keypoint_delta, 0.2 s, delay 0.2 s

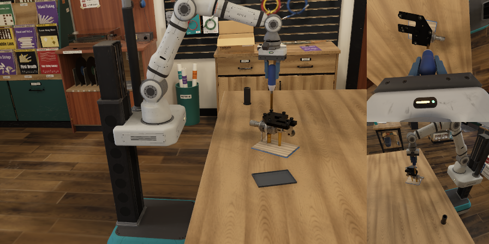R 357 440 1555, 0 100 -2, -89 0 45, 34. Base. Camera 758, -3 38 93, 100 7 0

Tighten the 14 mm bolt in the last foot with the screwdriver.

R499502500471499516531499486
